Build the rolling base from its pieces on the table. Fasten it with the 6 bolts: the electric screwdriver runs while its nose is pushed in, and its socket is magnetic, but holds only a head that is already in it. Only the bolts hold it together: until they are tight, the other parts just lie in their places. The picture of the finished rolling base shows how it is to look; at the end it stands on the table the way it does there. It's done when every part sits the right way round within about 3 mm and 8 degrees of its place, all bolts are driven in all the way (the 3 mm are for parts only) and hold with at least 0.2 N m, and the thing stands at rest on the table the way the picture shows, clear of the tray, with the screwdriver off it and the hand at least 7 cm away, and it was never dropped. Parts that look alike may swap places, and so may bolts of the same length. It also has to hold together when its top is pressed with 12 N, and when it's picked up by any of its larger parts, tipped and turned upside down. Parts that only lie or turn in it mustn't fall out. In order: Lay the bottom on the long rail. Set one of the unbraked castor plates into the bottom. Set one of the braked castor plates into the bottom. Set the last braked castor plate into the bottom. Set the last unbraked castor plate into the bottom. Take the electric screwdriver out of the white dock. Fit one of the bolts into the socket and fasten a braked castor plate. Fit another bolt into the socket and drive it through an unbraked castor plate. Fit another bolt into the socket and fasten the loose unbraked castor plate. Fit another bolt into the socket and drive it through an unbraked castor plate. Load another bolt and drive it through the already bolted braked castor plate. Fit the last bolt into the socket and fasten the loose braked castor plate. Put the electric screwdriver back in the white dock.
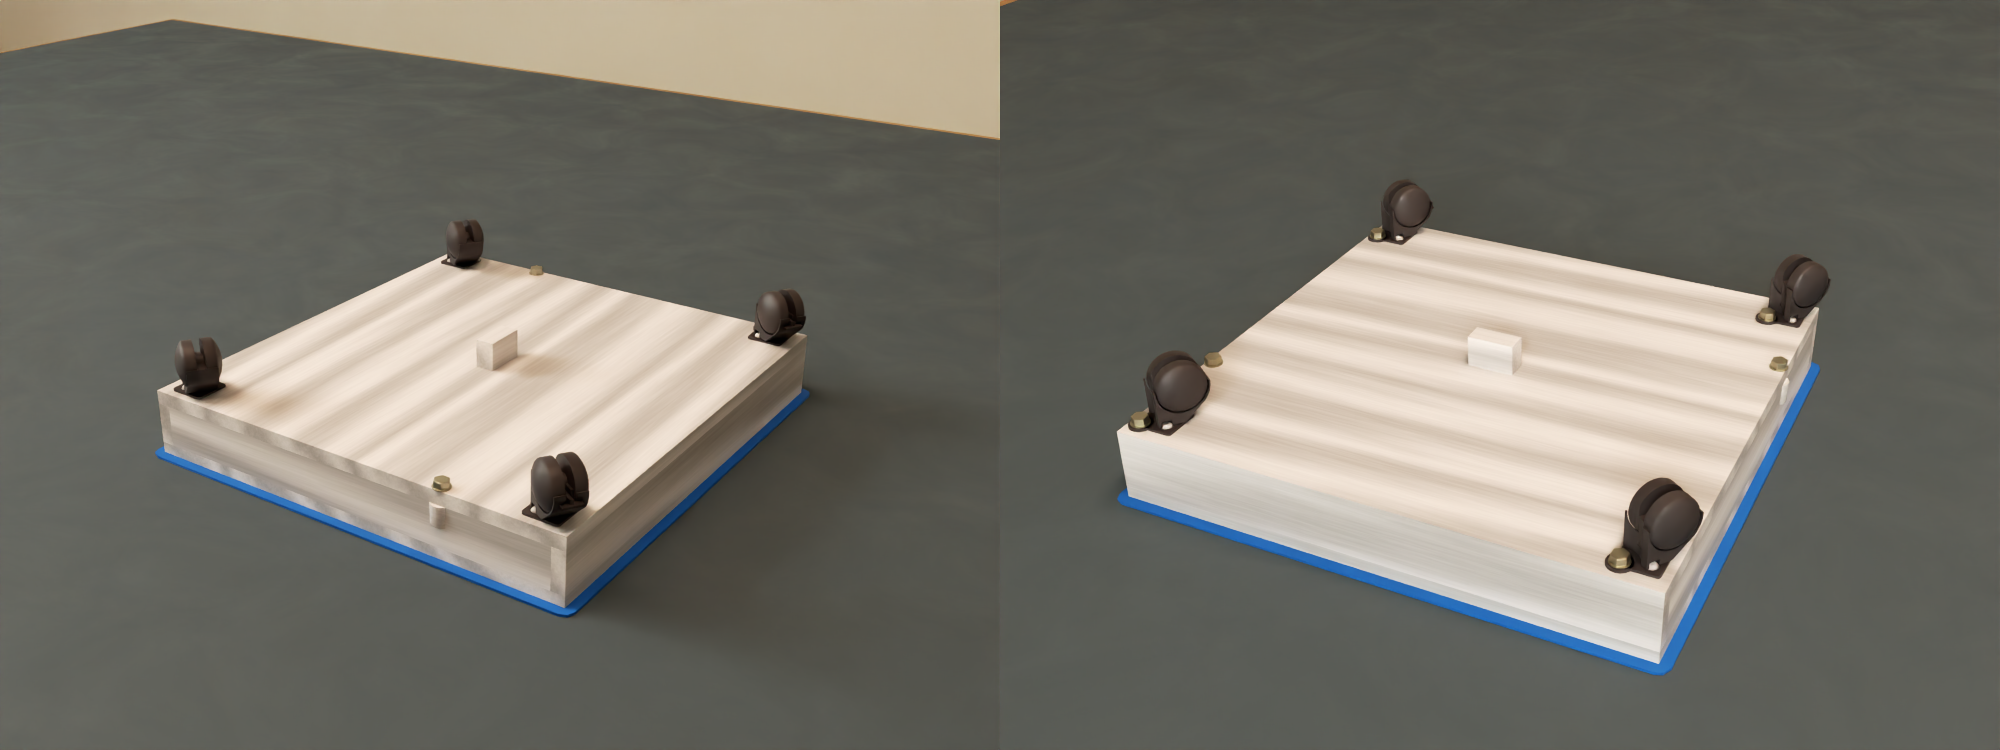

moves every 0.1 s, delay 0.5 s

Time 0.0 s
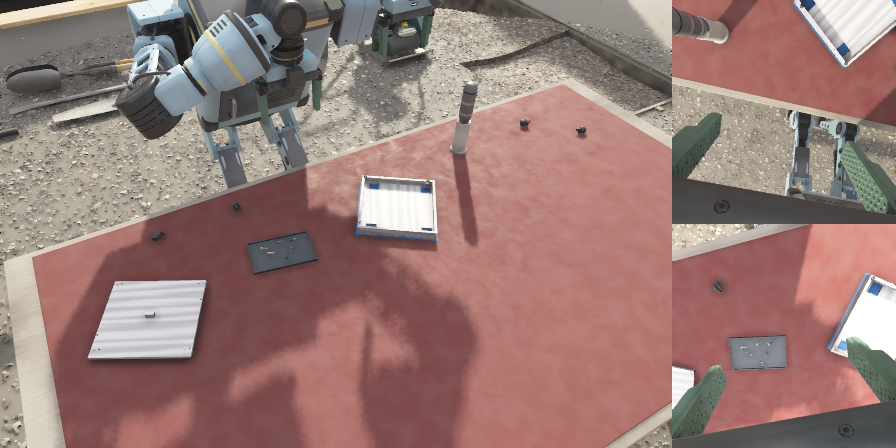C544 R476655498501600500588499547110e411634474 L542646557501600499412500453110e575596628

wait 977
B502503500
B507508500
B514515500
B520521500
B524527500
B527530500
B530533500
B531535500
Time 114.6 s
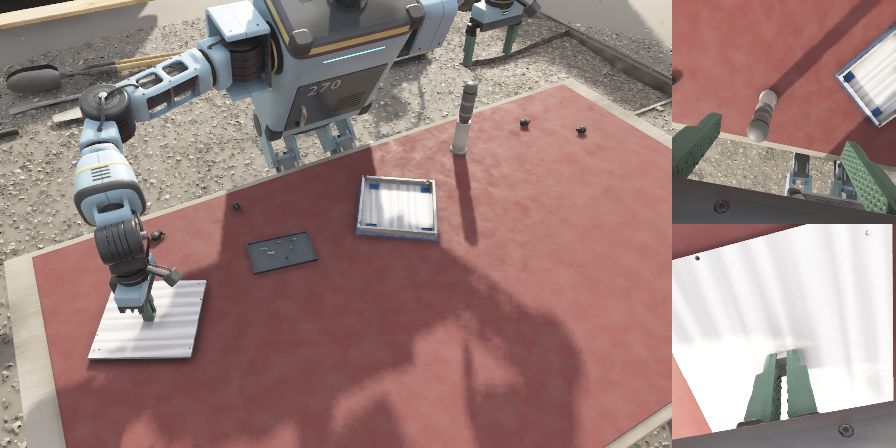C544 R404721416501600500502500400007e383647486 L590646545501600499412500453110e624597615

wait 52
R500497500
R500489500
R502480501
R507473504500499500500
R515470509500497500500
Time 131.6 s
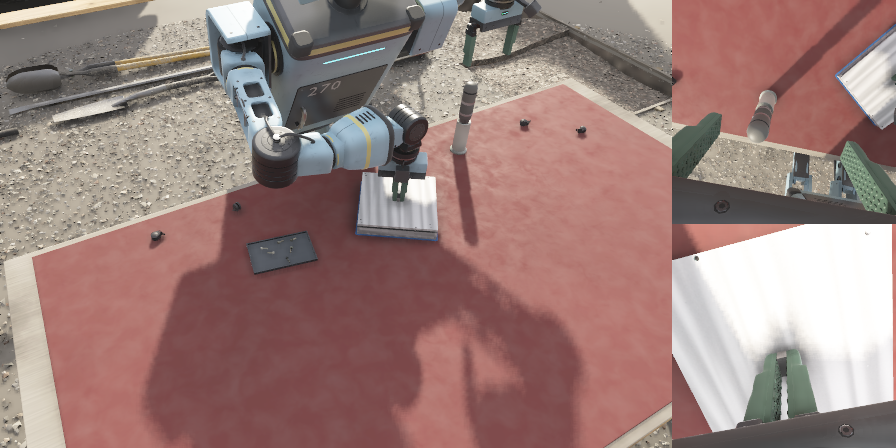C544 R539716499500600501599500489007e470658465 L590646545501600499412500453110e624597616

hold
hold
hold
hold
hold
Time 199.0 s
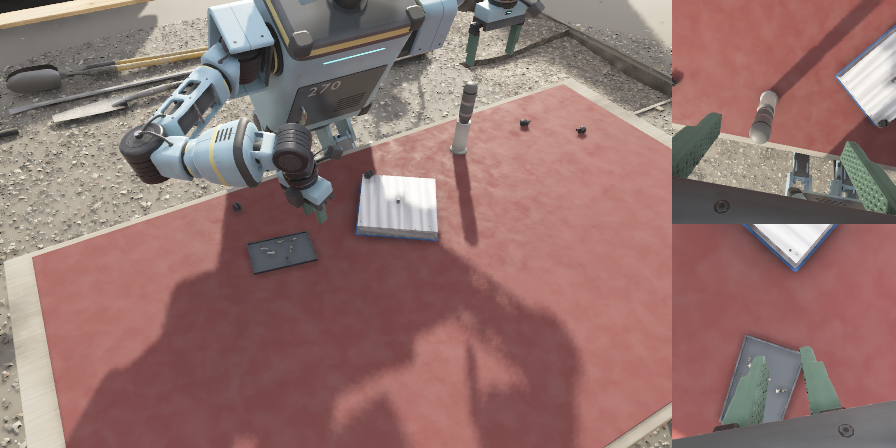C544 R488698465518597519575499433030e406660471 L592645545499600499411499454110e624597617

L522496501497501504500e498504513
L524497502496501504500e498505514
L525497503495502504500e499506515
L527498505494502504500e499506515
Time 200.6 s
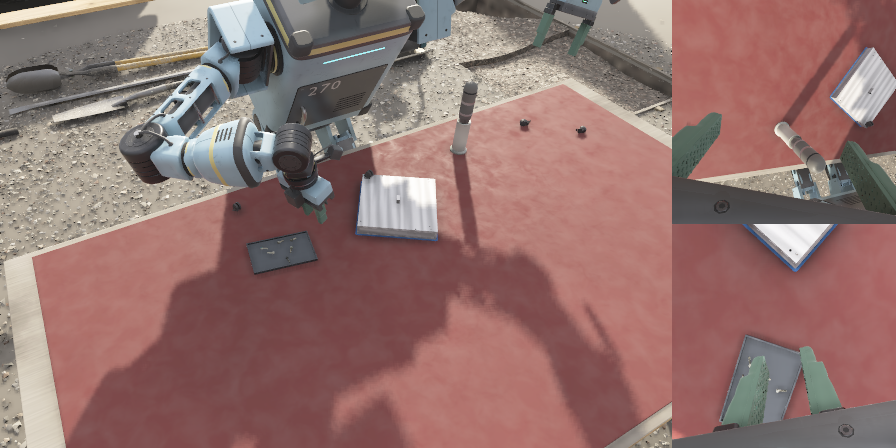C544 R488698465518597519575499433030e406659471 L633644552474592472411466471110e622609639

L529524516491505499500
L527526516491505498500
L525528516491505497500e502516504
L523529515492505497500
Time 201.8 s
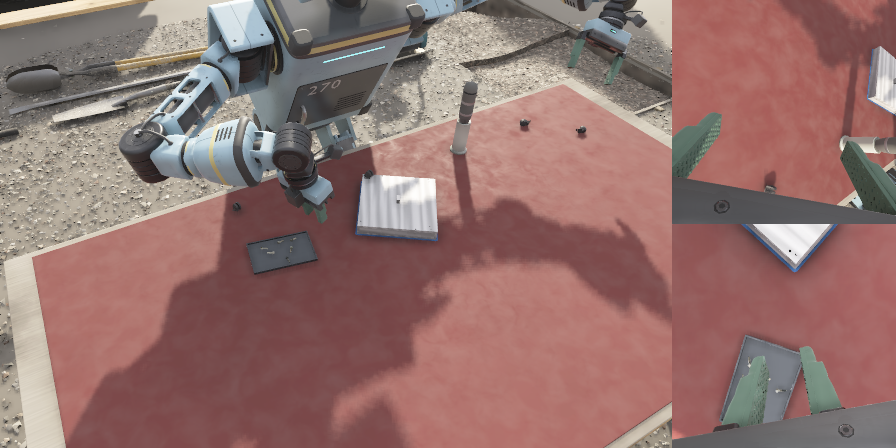C544 R489697464518597518575499433030e406659471 L670672572467575443407464507110e625631648

L510522509498506494500
L509521508498506494500e503510496
L508519507498505494500
L507517507498505494500
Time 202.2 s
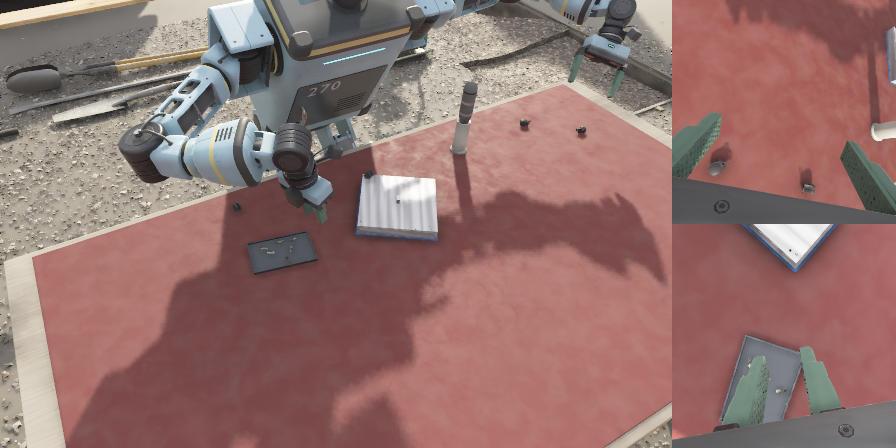C544 R488698464518597519574499433030e406659471 L676685577467573440406472518110e627637646

L507516507499505494500
L506514506499504494500
L506512505500504495500
L505510505500504496500
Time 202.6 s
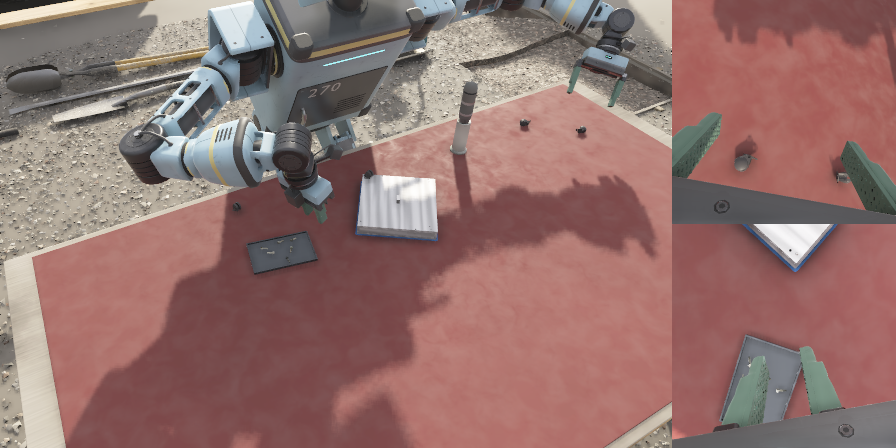C544 R488698465518597519575499433030e406660471 L681695581468573439406481527110e628641643

L504508504500503496500
L504507504500502497500
L503505504500502497500
L502504502500502498500
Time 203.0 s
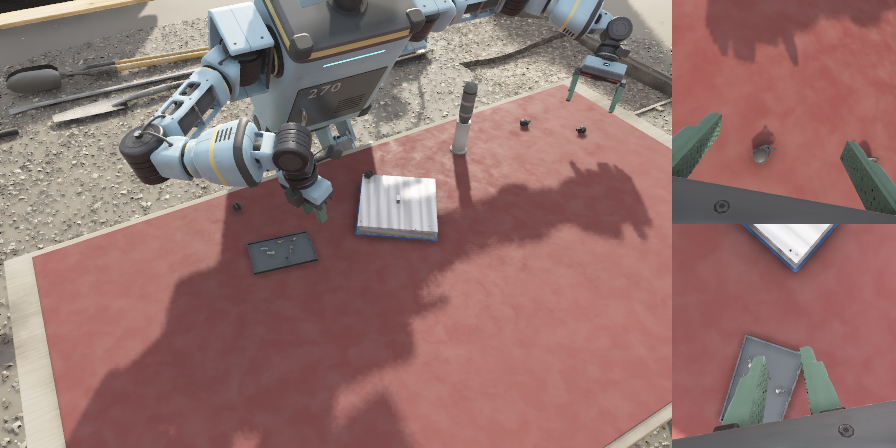C544 R488697465518597519575499433030e406660471 L684702584470574440407490534110e629643642

L502502502
L501501501500501499500
hold
L500500500
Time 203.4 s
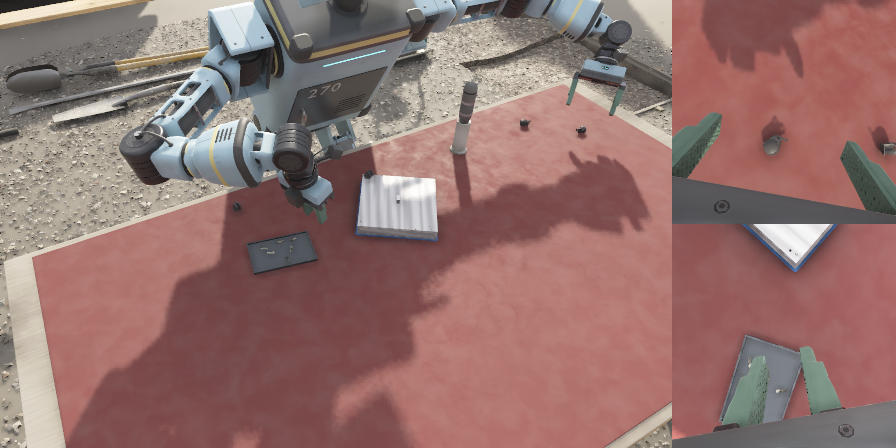C544 R488697465518597519575499433030e406660471 L686705586472576441408496538110e630644640

hold
hold
hold
hold
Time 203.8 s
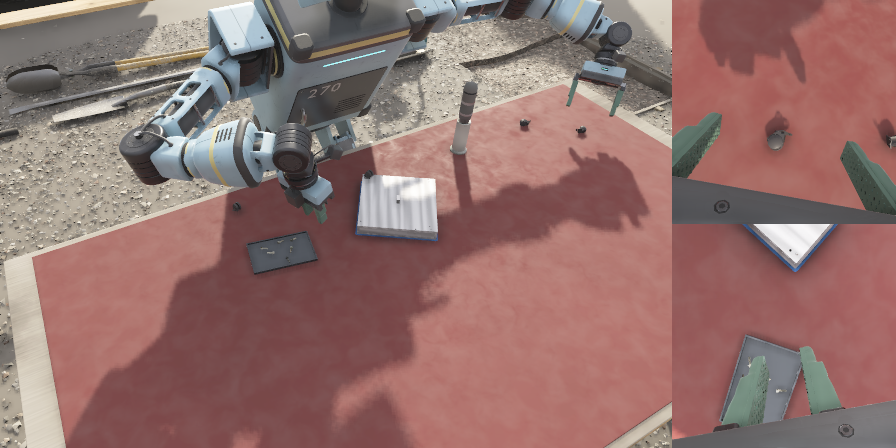C544 R488698465518597519575499433030e406660471 L686707587472576442409498541110e630645639

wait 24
L500500500500500500460
L502501504500500500460
L504504507500500500460
L502515503500500500460
L499525498500500500462
L497526495
L498520496
L498511498
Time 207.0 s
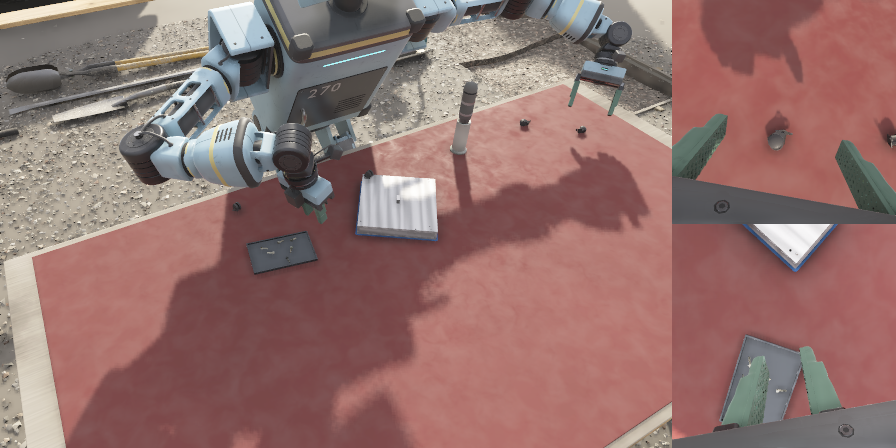C544 R488698465518597519575499433030e406660471 L687707587472576442409498541093e630645639

L499504499
hold
hold
hold
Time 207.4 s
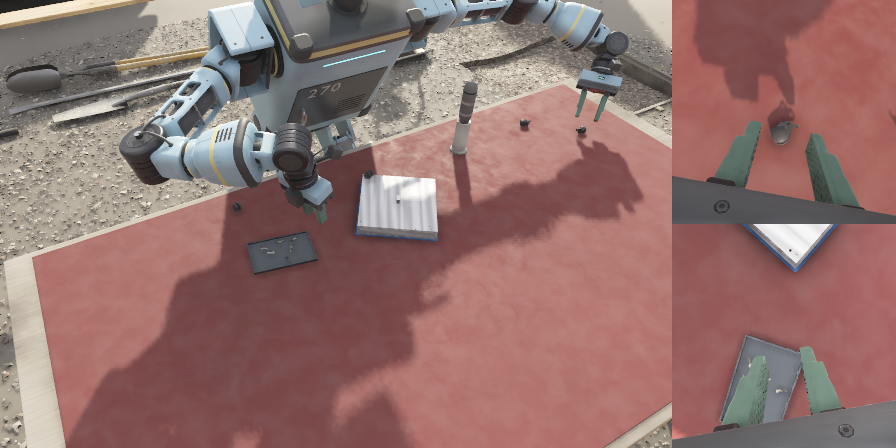C544 R488698465518597519575499433030e406660471 L687715587472576442409498541041e632648637

hold
hold
hold
hold
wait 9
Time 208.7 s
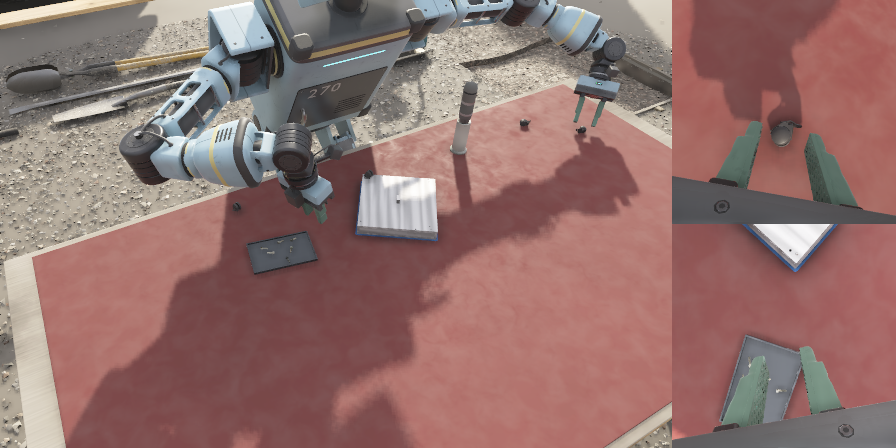C544 R488697465518597519575499433030e406660471 L686718587472576442409498541041e632648636

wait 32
L500500500500500501497
L500502499
L500505496
L500507496500499499497
L499509497
L499508498500500500497
L499506499
L499503500500500500497
hold
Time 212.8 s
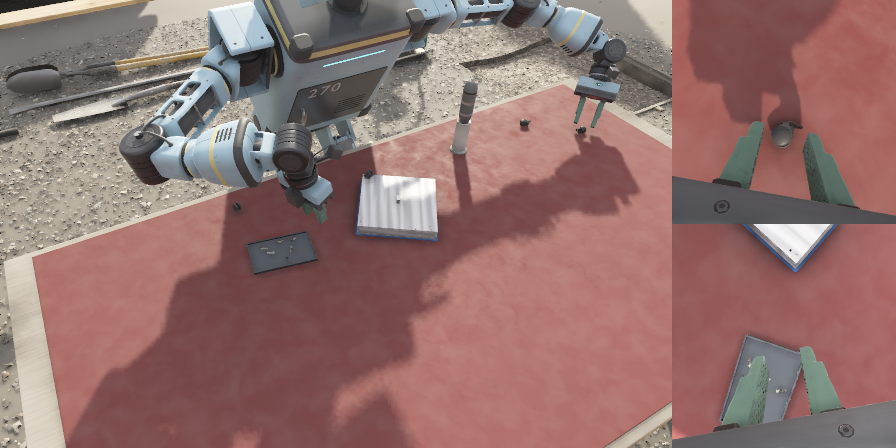C544 R488697465518597519575499433030e406660471 L686719586472576442409497541038e632649635

L500500500500500500497
hold
L500500499500500500497
hold
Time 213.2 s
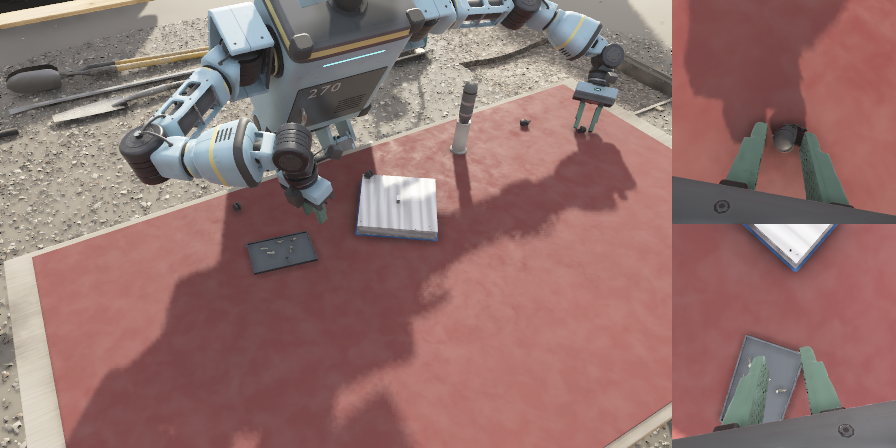C544 R488698465518597519575499433030e406660471 L686722585472576441409498540032e632650634

L500500500500500500497
hold
hold
hold
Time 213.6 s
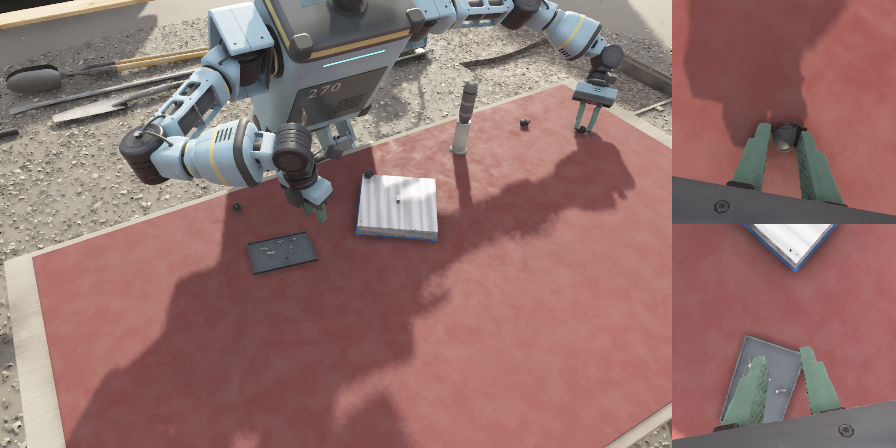C544 R488697465518597519575499433030e406660471 L686722585472576441408498540026e632650634

hold
hold
hold
hold
hold
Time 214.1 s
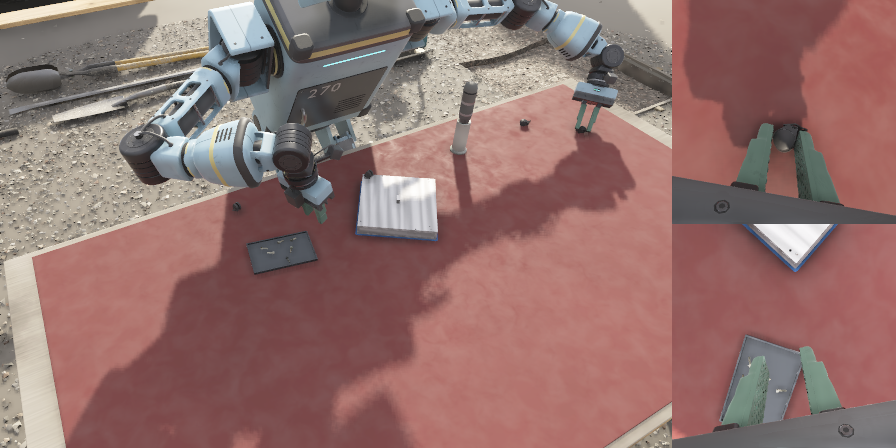C544 R488697465518597519575499433030e406660471 L686722585472576441408498540022e632650634

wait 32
L500499500
L500495500
L500488500
L500481500
L499476500
L499478500
L500484500
L501491500
hold
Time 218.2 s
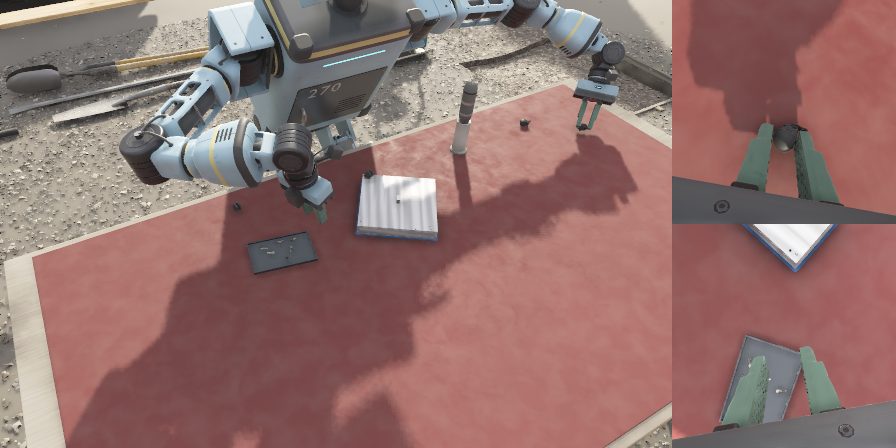C544 R488698465518597519575499433030e406660471 L686719585472576441408498540022e632649635

hold
hold
hold
hold
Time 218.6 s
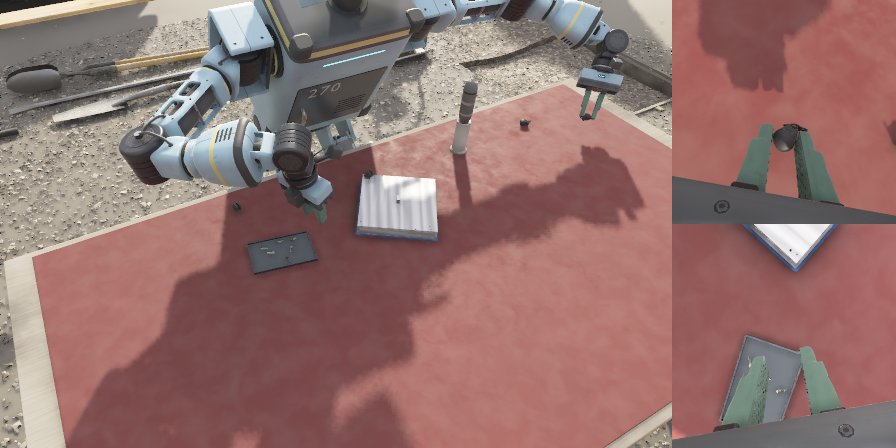C544 R488697465518597519575499433030e406660471 L685711585472576441408498540022e631646639

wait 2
B499498500
B497495500
B495490500
B492486500
B490482500
B488478499
B486474499
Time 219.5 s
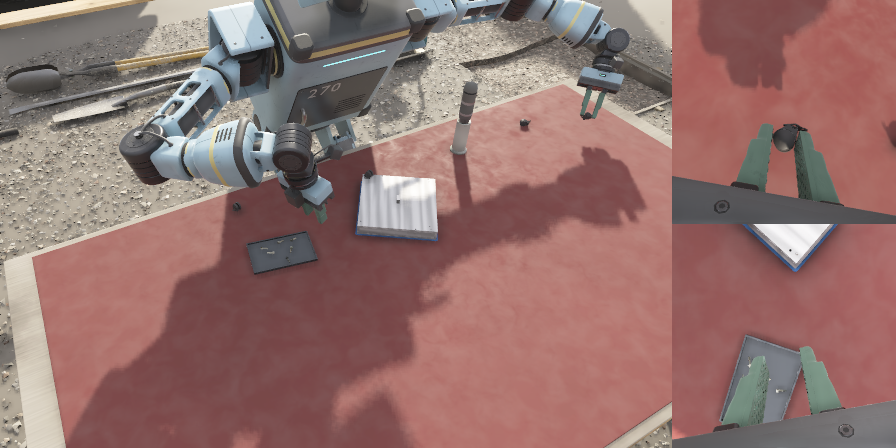C544 R488697465518597519575499433030e406660471 L686711585472576441408498540022e630646639

B485472500
B484469500
B482467500
B481465499
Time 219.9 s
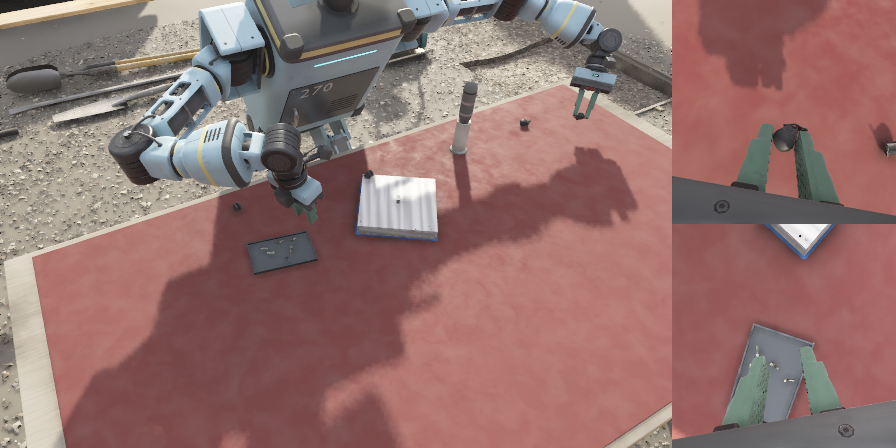C544 R482698465518597519575499433030e399660471 L679710585472576441408498540022e624646639

B480463499
B479462499
B479462500
B479462500
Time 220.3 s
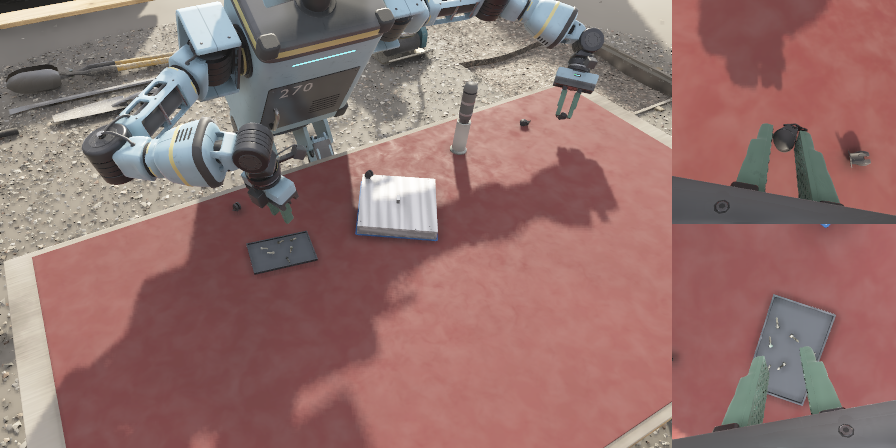C544 R468697465518597519574499433030e386660471 L666710585472576441409498540022e611646638

L500500500 B480462500
B480462499
B481464499
B482466500
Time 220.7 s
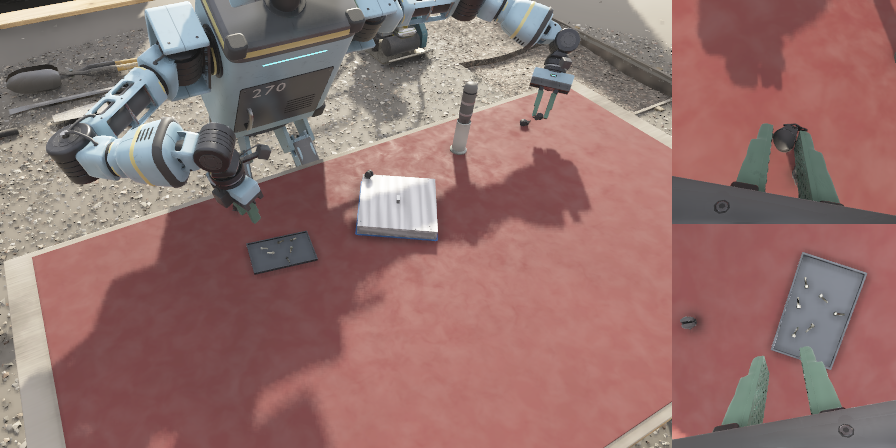C544 R450698465518597519574499433030e367660471 L648710584472576441409498541022e593646638

B483469500
B484471500
B486474499
B488477500
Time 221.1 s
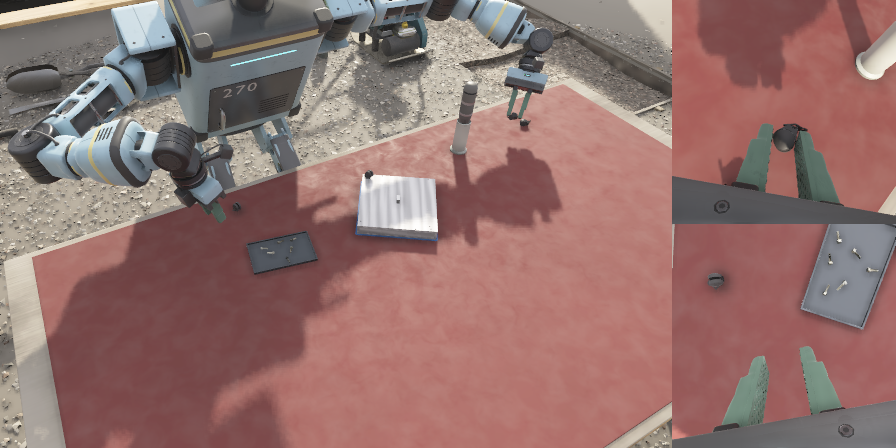C544 R431697465518597519574499433030e349660471 L629710584472576441409498541022e574646638

B489481500
B491485500
B494489499
B497493500
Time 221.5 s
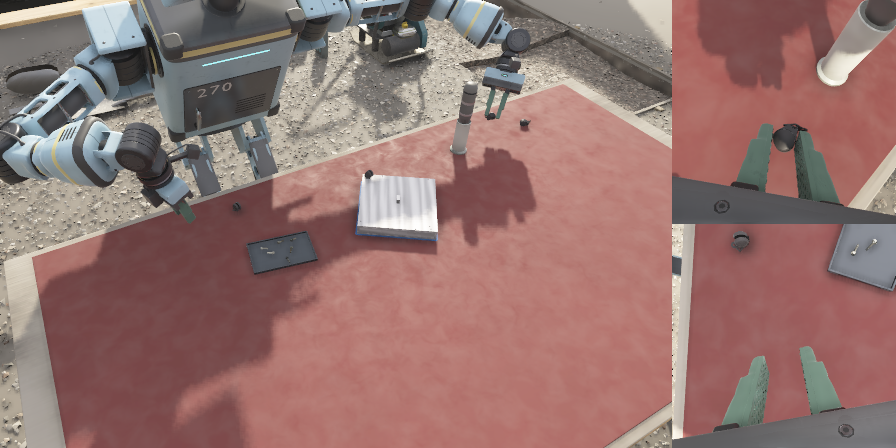C544 R415697465518597519574499433030e333660472 L613710584472576441409498541022e559646638

hold
hold
hold
hold
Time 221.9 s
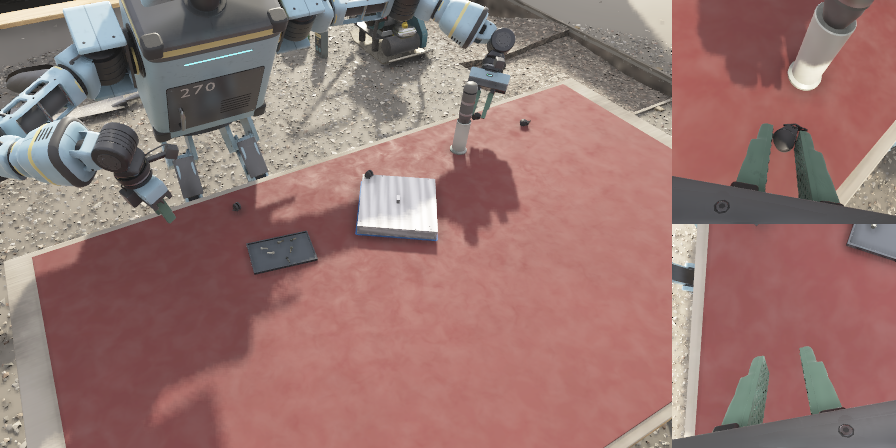C544 R405698465518597519574499433030e323660472 L603710584472576441409498541022e549646638

hold
hold
hold
hold
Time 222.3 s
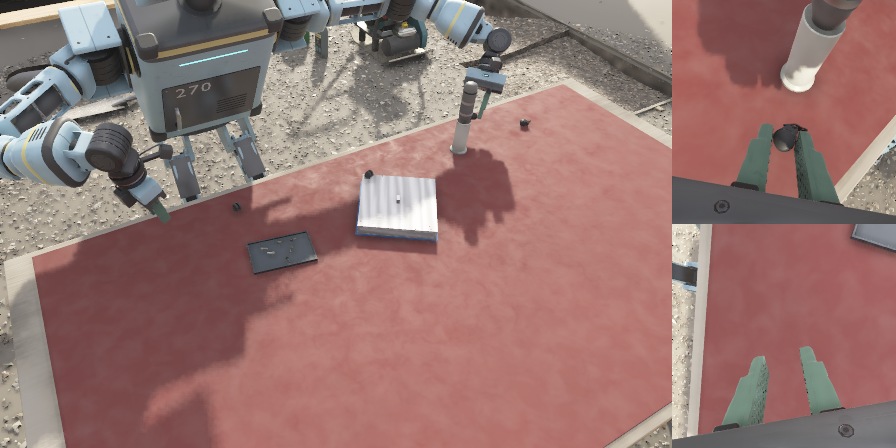C544 R404698465518597519574499433030e321660472 L601710584472576442409498541022e547646638

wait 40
L501499497
L507497487501500499500
L513495475503501496500
L517494463507502491500
L519493456511503487500
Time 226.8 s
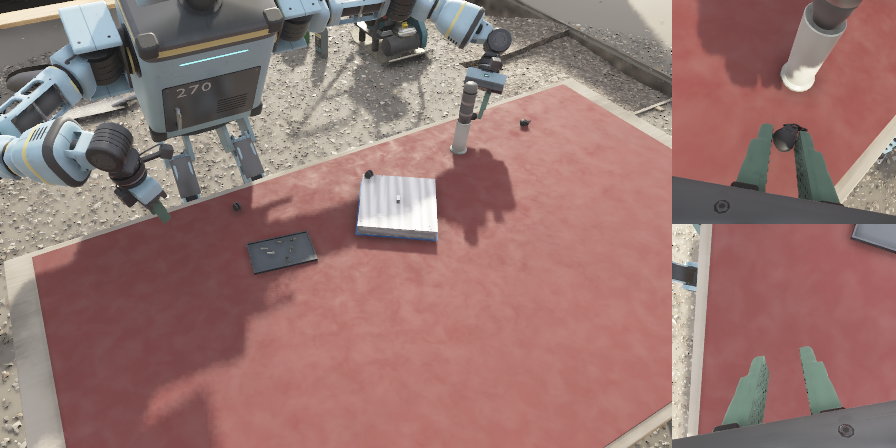C544 R404697465518597519574499433030e321660472 L601710584472576441409498541022e547646638

L518491452513504484500
L516490450515504483500
L511491450515504483500
L507492450515505483500
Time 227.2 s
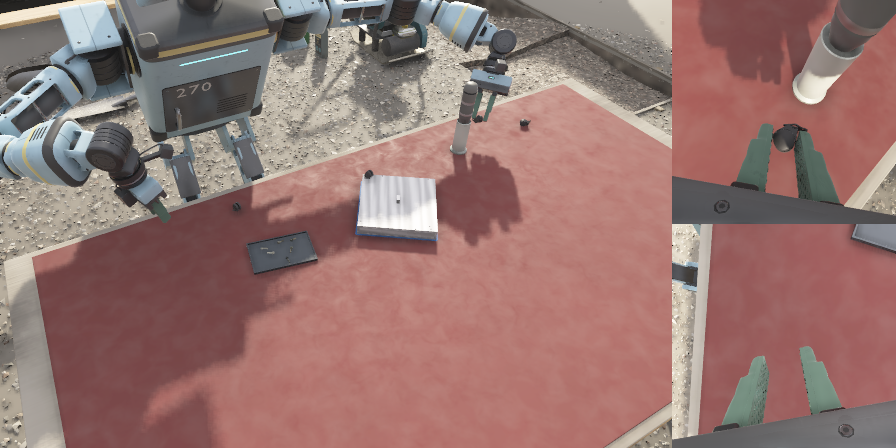C544 R404697465518597518574499433030e321660472 L605709577475579444409500542022e549648635

L502492450516505483500e506497459
L497492450517505483500
L491491451517505484500
L485493454517505485500
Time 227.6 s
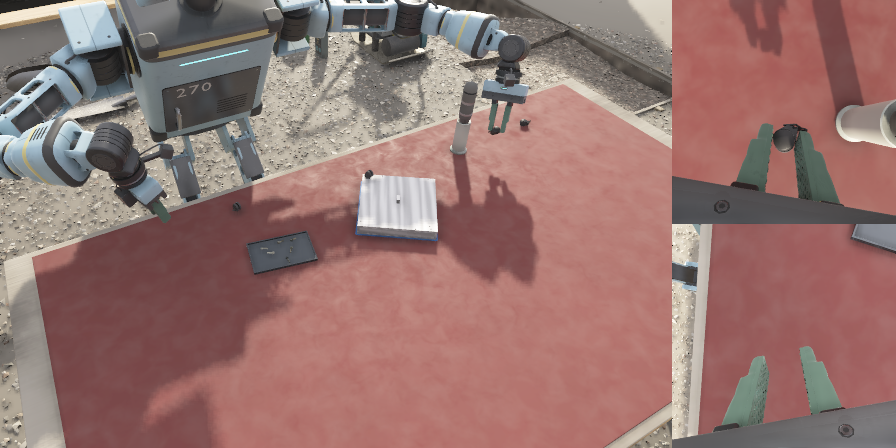C544 R404697465518597518574499433030e321660472 L612705556492592462413512548022e552651622

L478495458517505485500
L471497462517505486500
L463500469518505486500e493497466
L457504476519505486500
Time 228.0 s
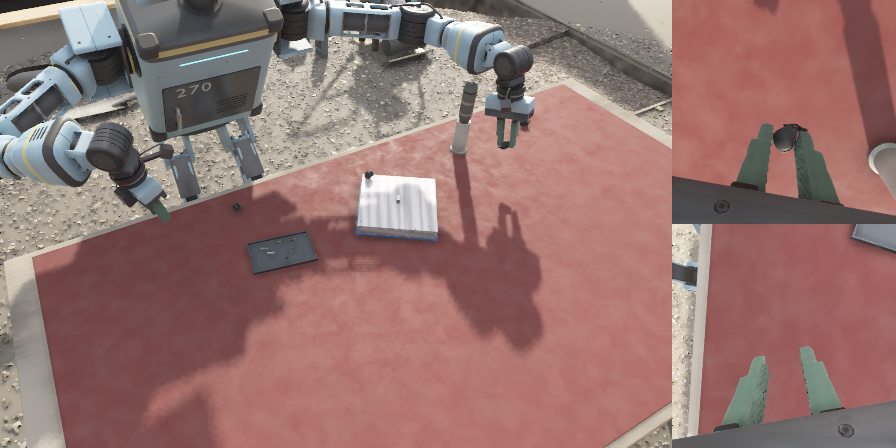C544 R404698465518597518574499433030e321660472 L612702535513598485421520558022e555650604

L454507485519505487500
L452511494519504488500
L452513504519503488500
L452515510517503490500e493503482
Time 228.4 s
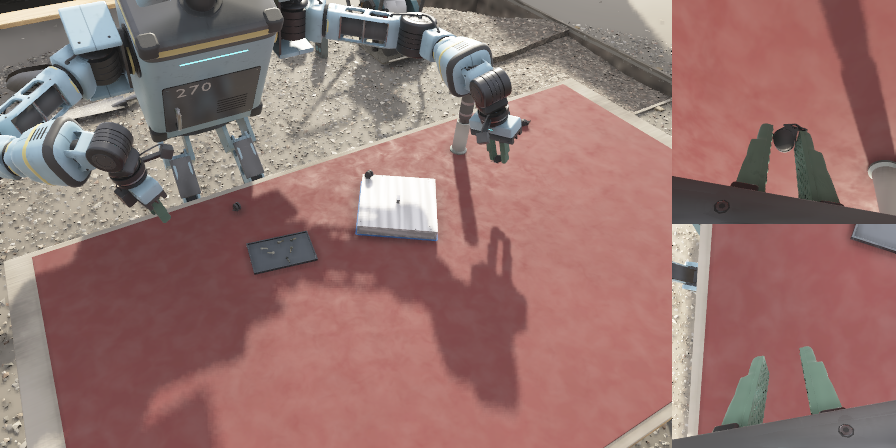C544 R404697465518597519574499433030e321660472 L601700518534594507430520569022e553649587

L456515513513502493500e495496486
L464514513508501496500e497493489
L478515509504500499500e497494492
L492514505e498495494
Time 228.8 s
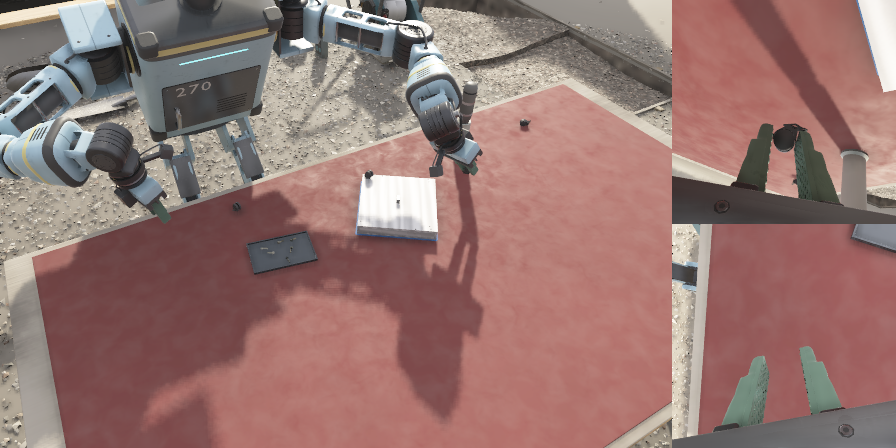C544 R404698465518597519574499433030e321659472 L581704513553580529438512578022e550651575

L499509502
hold
hold
hold
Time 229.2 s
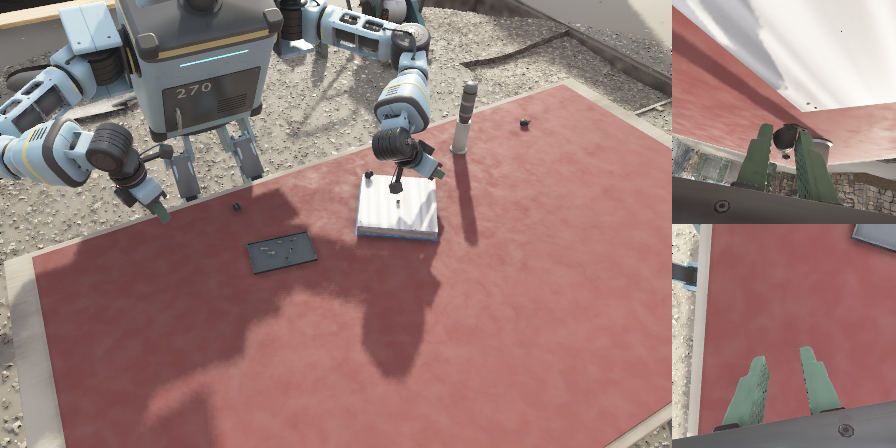C544 R404698465518597519574499433030e321660472 L564711518562568539442506581022e547650569

hold
hold
hold
hold
